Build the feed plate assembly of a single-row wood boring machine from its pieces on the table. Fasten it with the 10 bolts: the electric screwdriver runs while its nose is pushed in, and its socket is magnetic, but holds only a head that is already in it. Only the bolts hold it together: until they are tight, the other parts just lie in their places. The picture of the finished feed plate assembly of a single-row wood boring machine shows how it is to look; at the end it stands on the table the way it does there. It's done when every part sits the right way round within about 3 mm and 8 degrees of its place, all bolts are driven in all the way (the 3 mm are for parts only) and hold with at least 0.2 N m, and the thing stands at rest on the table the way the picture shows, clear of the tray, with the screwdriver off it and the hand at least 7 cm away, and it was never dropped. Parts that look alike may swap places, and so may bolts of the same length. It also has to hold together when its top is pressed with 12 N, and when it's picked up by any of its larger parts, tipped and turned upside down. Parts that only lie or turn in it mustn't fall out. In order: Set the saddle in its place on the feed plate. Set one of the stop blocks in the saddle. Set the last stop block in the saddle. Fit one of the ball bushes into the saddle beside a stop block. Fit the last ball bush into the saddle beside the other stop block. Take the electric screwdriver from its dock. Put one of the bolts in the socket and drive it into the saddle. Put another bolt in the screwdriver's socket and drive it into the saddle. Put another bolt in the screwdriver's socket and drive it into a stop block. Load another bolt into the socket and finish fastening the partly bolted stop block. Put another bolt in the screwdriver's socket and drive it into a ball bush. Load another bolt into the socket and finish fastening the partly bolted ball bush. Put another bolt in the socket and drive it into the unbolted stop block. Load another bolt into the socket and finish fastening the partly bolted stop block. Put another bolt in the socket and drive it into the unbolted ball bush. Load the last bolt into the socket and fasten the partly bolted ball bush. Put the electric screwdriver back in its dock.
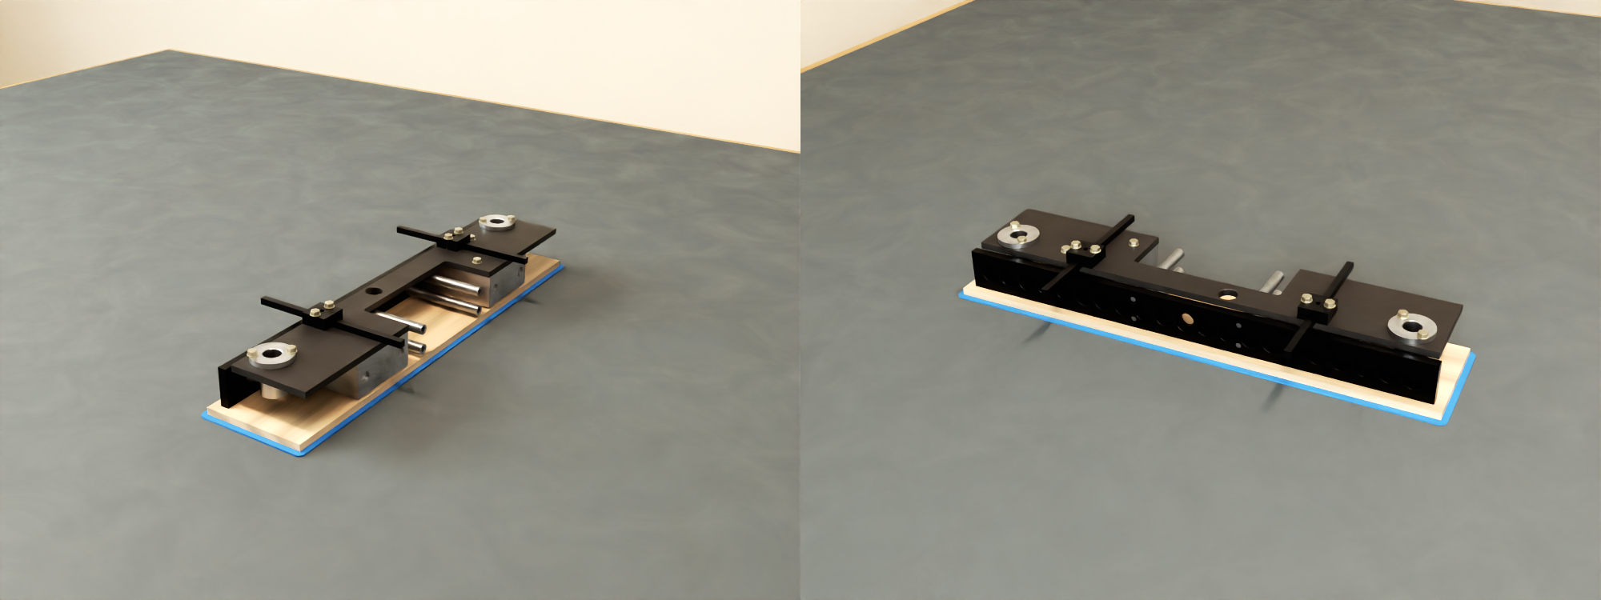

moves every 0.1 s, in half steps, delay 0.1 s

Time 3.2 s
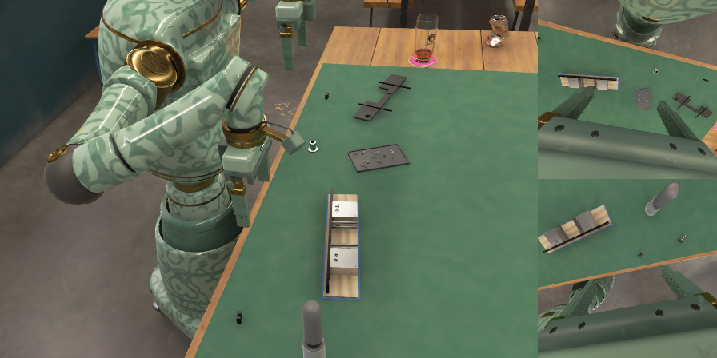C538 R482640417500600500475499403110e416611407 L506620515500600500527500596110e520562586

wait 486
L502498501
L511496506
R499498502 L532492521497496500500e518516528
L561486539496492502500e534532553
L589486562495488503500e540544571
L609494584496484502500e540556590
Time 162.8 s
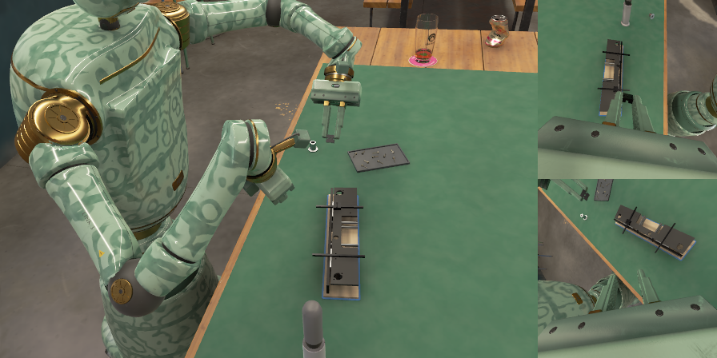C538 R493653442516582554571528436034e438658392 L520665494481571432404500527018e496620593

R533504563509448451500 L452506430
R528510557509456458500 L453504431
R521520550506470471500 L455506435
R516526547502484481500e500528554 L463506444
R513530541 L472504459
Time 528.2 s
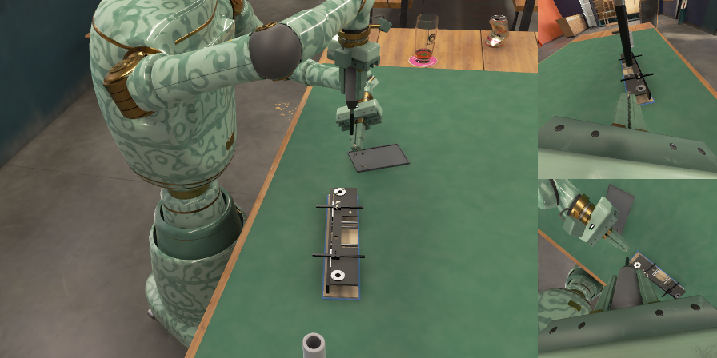C538 R537644511500600500571500429033e495587452 L539683513483527405406526524001e496676616

L483482486477490544500
L488488493486496527500
L494494498493498512500
L497500500497500503500
hold
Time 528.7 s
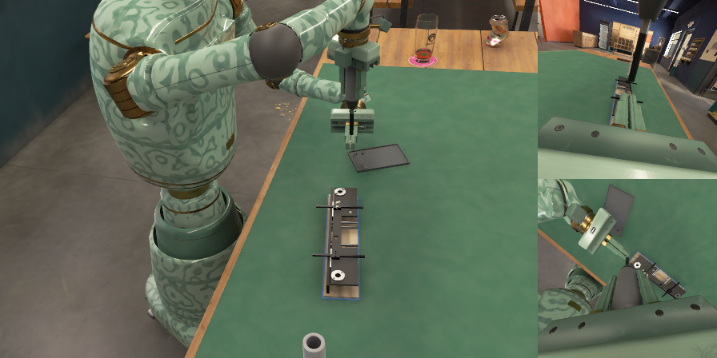C538 R537644510500600500571500429033e495587452 L536680510484507402401499516001e491679614

hold
L498498499
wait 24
R497502500
R496512499
R494518498
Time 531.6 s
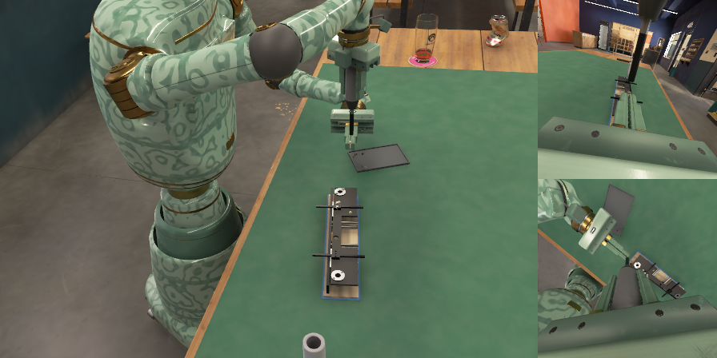C538 R536645511500600500571500429033e495588452 L536680510483507402401500517001e492679614

R496514499
R497508500
R498506499
R498504499
R500502500
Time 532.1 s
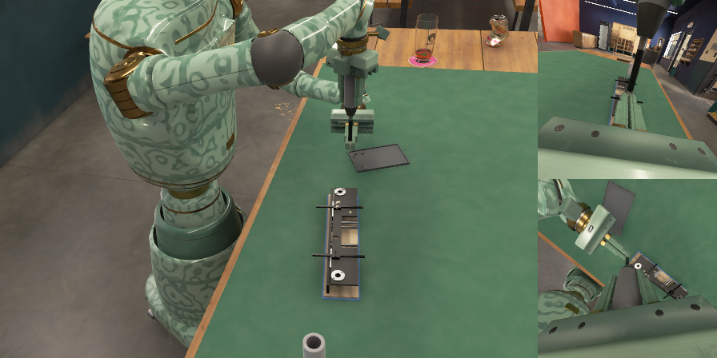C538 R536649510500600500571500429033e496590451 L536680510483507402401500517001e492679614

R499502502
R499504502
R497508500
R497510500
R498508499
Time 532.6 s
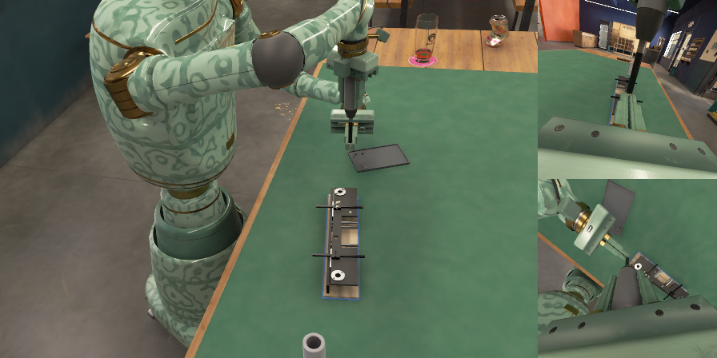C538 R536650510500600500571500429033e496590451 L535681510483507402401499517001e492679614

R500508500
hold
hold
R497502500
R497498500
